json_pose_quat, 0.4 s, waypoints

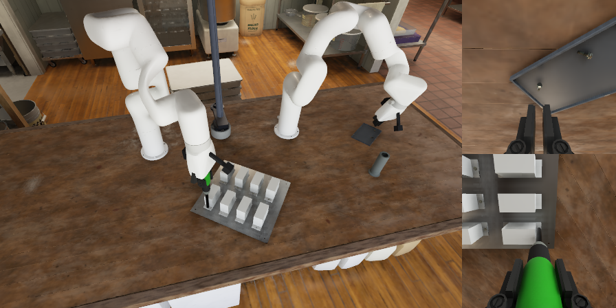R 432 -134 952, 4 6 -100, 79 -61 0, 34. L 157 768 822, -32 0 -95, 1 -100 0, 8. Camera 989 -172 1624, -68 16 -71, 22 98 0
{"right": {"position": [0.432, -0.134, 0.952], "rotation": [0.015, -0.897, -0.441, -0.031], "gripper": 0.034}, "left": {"position": [0.157, 0.768, 0.822], "rotation": [0.001, 0.986, 0.005, -0.164], "gripper": 0.008}}

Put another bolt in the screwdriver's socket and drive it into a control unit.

{"right": {"position": [0.431, -0.135, 0.946], "rotation": [0.017, -0.897, -0.441, -0.033], "gripper": 0.000}, "left": {"position": [0.157, 0.767, 0.822], "gripper": 0.009}}
